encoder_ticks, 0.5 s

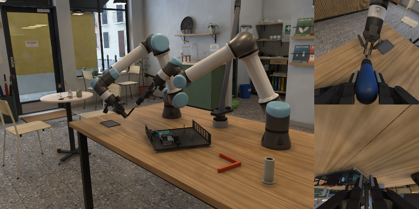R joints -21 19 104 85 72 23, 517 -374 113, -42 50 -76, -77 -64 0, 12. L joints 53 25 95 165 93 15, 417 -258 248, 46 -52 -71, -64 -76 14, 32. Camera 1423 1109 567, -61 -76 -22, -78 63 -3
1805,2260,3230,3018,2864,2305,12,2653,2333,3133,3920,3110,2218,32

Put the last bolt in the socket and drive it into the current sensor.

1784,2261,3192,2976,2876,2287,12,2637,2270,3155,3851,3096,2208,0
